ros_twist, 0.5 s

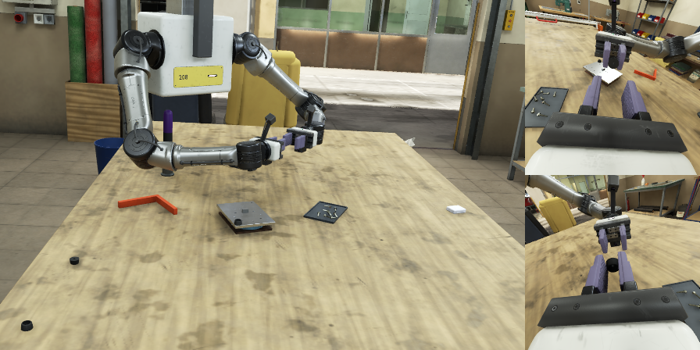R 488 36 190, -34 94 -1, 94 34 -1, 20. L 456 125 179, 34 -94 0, -94 -34 0, 35. Base. Camera 1745 -1113 633, -72 62 -31, 64 77 6

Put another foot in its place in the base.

right_twist: {linear: {x: 0.080, y: -0.077, z: -0.051}, angular: {x: -0.69, y: -0.28, z: 0.11}}
right_gripper: {position: 0.000}
left_twist: {linear: {x: -0.007, y: 0.023, z: 0.000}, angular: {x: 0.00, y: 0.00, z: 0.00}}
left_gripper: {position: 0.035}
cmd_vel: {linear: {x: 0.000, y: 0.000}, angular: {z: 0.000}}
